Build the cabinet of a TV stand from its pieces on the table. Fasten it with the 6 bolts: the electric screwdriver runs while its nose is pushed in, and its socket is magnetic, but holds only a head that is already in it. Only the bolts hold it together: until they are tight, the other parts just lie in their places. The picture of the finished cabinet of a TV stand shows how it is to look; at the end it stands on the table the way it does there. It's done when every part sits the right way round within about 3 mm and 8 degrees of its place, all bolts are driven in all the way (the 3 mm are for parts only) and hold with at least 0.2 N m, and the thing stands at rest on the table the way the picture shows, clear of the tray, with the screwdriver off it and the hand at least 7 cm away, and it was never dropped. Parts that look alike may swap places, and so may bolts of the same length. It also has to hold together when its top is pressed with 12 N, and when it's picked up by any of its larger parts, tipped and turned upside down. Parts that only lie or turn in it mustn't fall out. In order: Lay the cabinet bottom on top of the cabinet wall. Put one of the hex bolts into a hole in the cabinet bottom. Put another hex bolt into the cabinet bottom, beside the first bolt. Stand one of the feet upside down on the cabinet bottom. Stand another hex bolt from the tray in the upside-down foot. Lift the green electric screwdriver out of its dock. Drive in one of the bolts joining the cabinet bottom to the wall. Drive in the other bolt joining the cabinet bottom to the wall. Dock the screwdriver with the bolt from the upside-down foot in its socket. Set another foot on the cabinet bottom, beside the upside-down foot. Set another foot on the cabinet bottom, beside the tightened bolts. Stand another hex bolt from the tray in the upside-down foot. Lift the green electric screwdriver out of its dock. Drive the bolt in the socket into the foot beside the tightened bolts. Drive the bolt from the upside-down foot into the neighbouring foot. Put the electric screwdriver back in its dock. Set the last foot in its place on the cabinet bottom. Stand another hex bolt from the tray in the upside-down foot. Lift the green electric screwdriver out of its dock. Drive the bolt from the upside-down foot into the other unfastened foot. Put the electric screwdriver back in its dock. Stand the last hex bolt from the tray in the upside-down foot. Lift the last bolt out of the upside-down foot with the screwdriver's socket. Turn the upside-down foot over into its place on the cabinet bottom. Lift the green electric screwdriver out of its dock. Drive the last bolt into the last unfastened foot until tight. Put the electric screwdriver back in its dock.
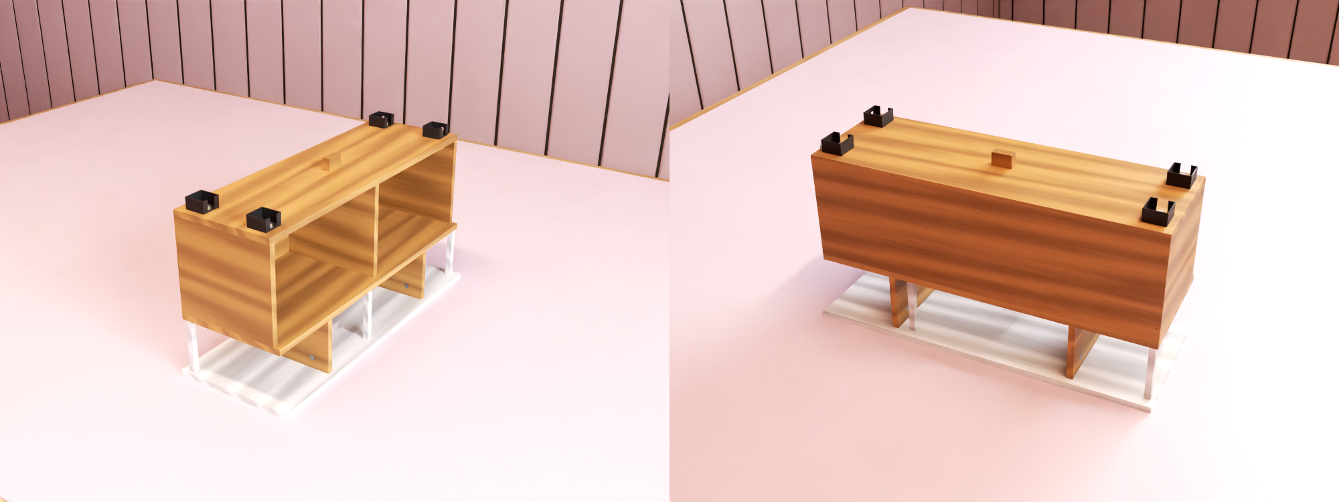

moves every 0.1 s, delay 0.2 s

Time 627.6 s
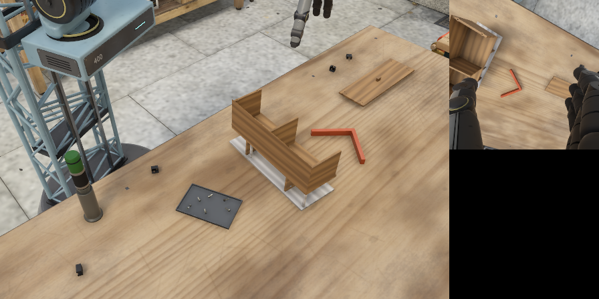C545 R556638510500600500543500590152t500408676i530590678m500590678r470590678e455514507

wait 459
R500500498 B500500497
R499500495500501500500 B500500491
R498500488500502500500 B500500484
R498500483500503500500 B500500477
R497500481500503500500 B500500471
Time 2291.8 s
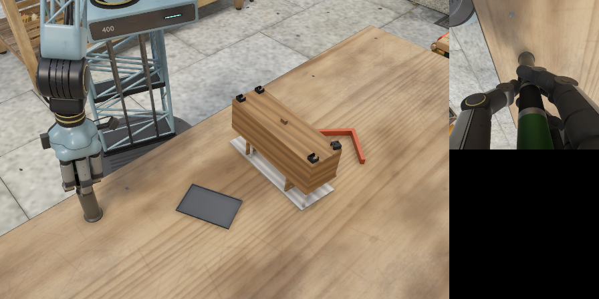C545 R416686413488599491552499414024t500484676i530496674m500531679r470496674e432527491

Rt500499500m500501500
Ri500501500r500501500
Rt500499500i500502500r500502500
Rt500499500m500500499
Rt500497499i500504500m500502499r500504500
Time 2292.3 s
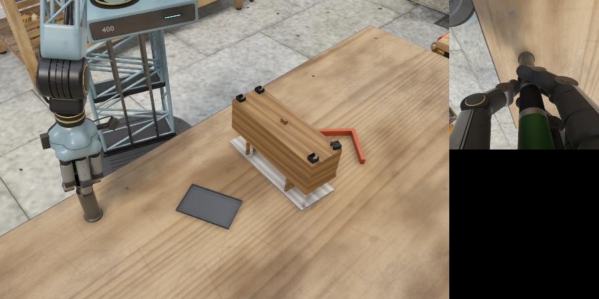C545 R416686413488599491552499414028t500482676i530497674m500534679r470497674e432527491

Rt500495500i500504501m500504500r500504501
hold
Rt500498500i500507502m500501500r500507502
Ri500512503m500499500r500513503
Rt500499500i500518503r500517503
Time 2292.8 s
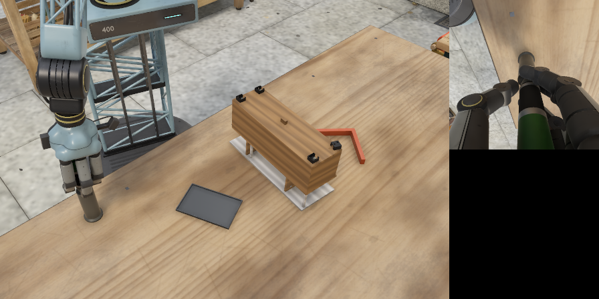C545 R416686413488599491552499414035t500478676i530501675m500537679r470501674e432527491

Ri500514502m500498500r500514502
Rt500497500i500512501m500501500r500511501
Rm500501500
Rt500496500i500506500m500503500r500506501
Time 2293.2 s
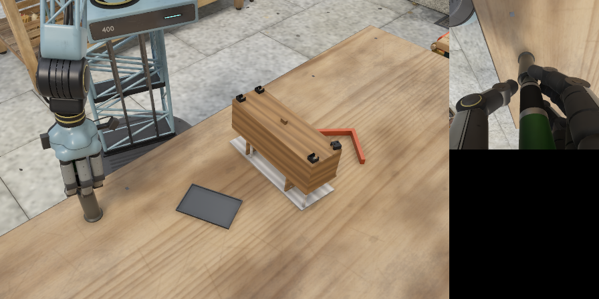C545 R416686413488599491552499414035t500477676i530518678m500535678r470517677e432527491

Rm500501500
Rt500494500i500506500m500504500r500506500
Rr500505500
Rm500502500
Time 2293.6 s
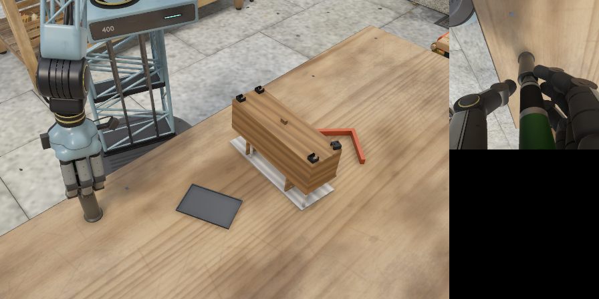C545 R416686413488599491552499414040t500474676i530524678m500537678r470524678e432527491

Rt500497500i500502500r500503500
Rt500495500i500505500m500503500r500505500
Rt500495500i500505500r500505500
Rm500502500
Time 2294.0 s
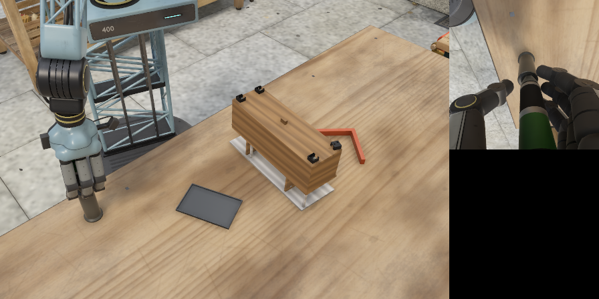C545 R416686413488599491552499414047t500469676i530529678m500540678r470529678e432527491

hold
Rt500495500i500504500m500503500r500504500
Rt500494500i500506500m500504500r500506500
Ri500505500
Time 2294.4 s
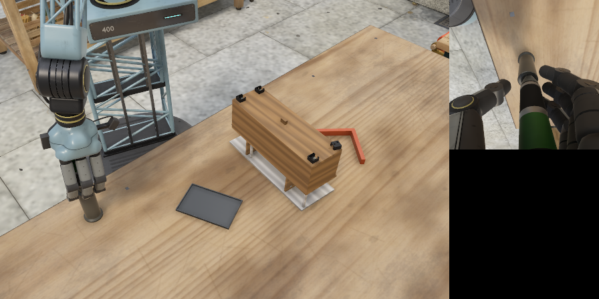C545 R416686413488599491552499414054t500465676i530533678m500542678r470533678e432527491

Rm500501500
Rm500499500
Rm500498500
R500492501m500497500
